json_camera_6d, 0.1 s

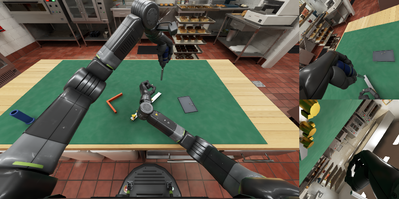R 22 -95 640, 64 -57 52, -77 -49 42, 0, tips 18 41 106, 20 53 107, 7 44 66, -10 42 58, -22 40 54. L 72 -196 508, 1 65 76, -70 55 -45, 24, tips 18 -25 124, 24 -64 125, 6 -65 125, -10 -43 56, -22 -42 50. Base. Head 0 46. Camera 588, 0 -65 -76
{"right": {"position": [0.022, -0.095, 0.640], "rotation": [-0.019, 0.662, 0.749, -0.765, -0.492, 0.415], "gripper": 0.000, "thumb": [0.018, 0.041, 0.106], "index": [0.020, 0.053, 0.107], "middle": [0.007, 0.044, 0.066], "ring": [-0.010, 0.042, 0.058], "little": [-0.022, 0.040, 0.054]}, "left": {"position": [0.072, -0.196, 0.508], "rotation": [0.710, 0.531, -0.463, -0.704, 0.545, -0.454], "gripper": 0.024, "thumb": [0.018, -0.025, 0.124], "index": [0.024, -0.064, 0.125], "middle": [0.006, -0.065, 0.125], "ring": [-0.010, -0.043, 0.056], "little": [-0.022, -0.042, 0.050]}, "base": [0.000, 0.000, 0.000], "head": [0.000, 0.797]}

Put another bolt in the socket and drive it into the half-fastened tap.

{"right": {"position": [0.023, -0.096, 0.640], "rotation": [-0.020, 0.665, 0.747, -0.766, -0.490, 0.416], "gripper": 0.000, "thumb": [0.019, 0.042, 0.105], "index": [0.020, 0.051, 0.106], "middle": [0.007, 0.044, 0.066], "ring": [-0.010, 0.042, 0.058], "little": [-0.021, 0.040, 0.054]}, "left": {"position": [0.073, -0.195, 0.507], "rotation": [0.709, 0.530, -0.465, -0.705, 0.544, -0.455], "gripper": 0.009, "thumb": [0.019, -0.059, 0.111], "index": [0.022, -0.051, 0.121], "middle": [0.005, -0.048, 0.117], "ring": [-0.010, -0.043, 0.056], "little": [-0.022, -0.042, 0.050]}, "base": [0.000, 0.000, 0.000], "head": [0.000, 0.797]}
